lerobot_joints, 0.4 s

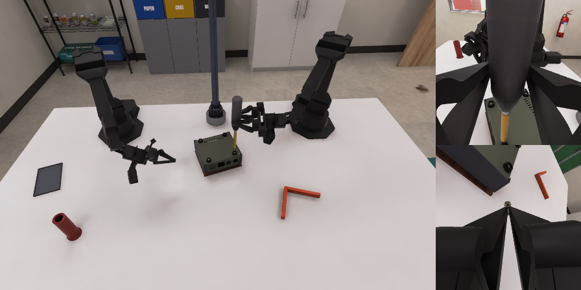R joints 21 11 118 75 59 5, 377 -166 123, -5 87 -49, 55 43 71, 2. L joints 37 2 119 103 60 57, 305 69 253, -8 -99 -9, -100 8 0, 35. Camera 974 6 810, -70 0 -71, 2 100 -2
{"right_j1.pos": 21.3, "right_j2.pos": 11.0, "right_j3.pos": 117.7, "right_j4.pos": 75.4, "right_j5.pos": 58.5, "right_j6.pos": 5.2, "right_grip.pos": 3, "left_j1.pos": 37.1, "left_j2.pos": 2.3, "left_j3.pos": 118.7, "left_j4.pos": 103.4, "left_j5.pos": 60.0, "left_j6.pos": 56.5, "left_grip.pos": 52}

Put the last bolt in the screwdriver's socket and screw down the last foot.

{"right_j1.pos": 30.5, "right_j2.pos": 22.5, "right_j3.pos": 106.0, "right_j4.pos": 88.4, "right_j5.pos": 61.0, "right_j6.pos": 24.9, "right_grip.pos": 0, "left_j1.pos": 36.7, "left_j2.pos": 2.4, "left_j3.pos": 113.1, "left_j4.pos": 100.7, "left_j5.pos": 57.3, "left_j6.pos": 63.0, "left_grip.pos": 37}
